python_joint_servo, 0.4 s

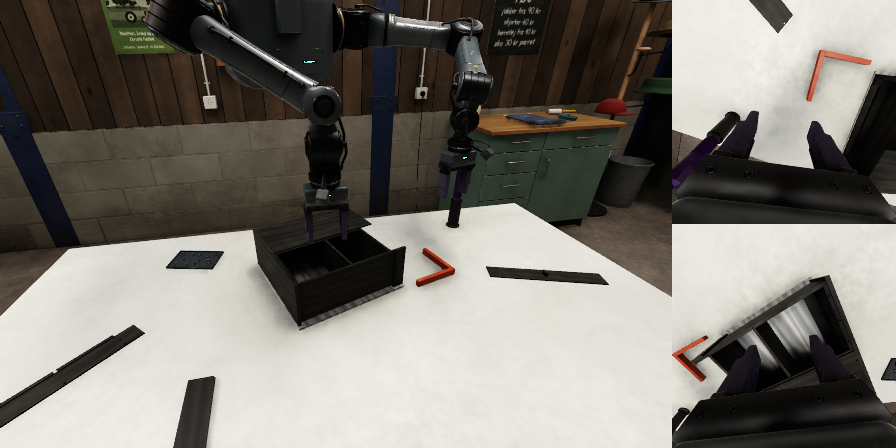R joints 91 12 -123 84 -57 4 0, 494 -78 206, 0 0 -100, -29 -96 0, 68. L joints 83 61 -110 101 -64 -8 -52, 429 370 207, 1 0 -100, 0 -100 0, 68. Torso joints 567. Base. Camera 1107 -343 581, -80 38 -46, 44 90 -2
right.servo_j([1.595, 0.213, -2.146, 1.474, -1.001, 0.074, -0.007])
right.gripper.move(0.068)
left.servo_j([1.447, 1.072, -1.917, 1.767, -1.125, -0.147, -0.901])
left.gripper.move(0.068)
torso.move(0.567)
base.move(0.000, 0.000, 0.000)

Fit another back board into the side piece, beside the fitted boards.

right.servo_j([1.596, 0.213, -2.145, 1.474, -1.000, 0.073, -0.007])
left.servo_j([1.448, 1.071, -1.917, 1.765, -1.127, -0.146, -0.902])
base.move(0.021, -0.096, 0.210)
